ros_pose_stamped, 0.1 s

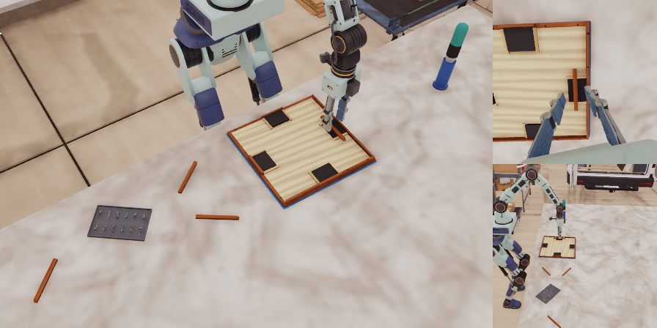R 504 48 58, 0 0 -100, -17 99 0, 47. Base. Camera 1209 -714 1099, -53 34 -78, 56 83 -1
pose: {position: {x: 0.5037, y: 0.0483, z: 0.0576}, orientation: {x: 0.086, y: -0.996, z: 0.001, w: 0.001}}
gripper: {position: 0.0473}
base: {forward: 0.0000, left: 0.0000, turn_left: 0.000}

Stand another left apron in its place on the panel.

pose: {position: {x: 0.5040, y: 0.0469, z: 0.0566}, orientation: {x: 0.241, y: -0.971, z: -0.002, w: -0.002}}
gripper: {position: 0.0772}
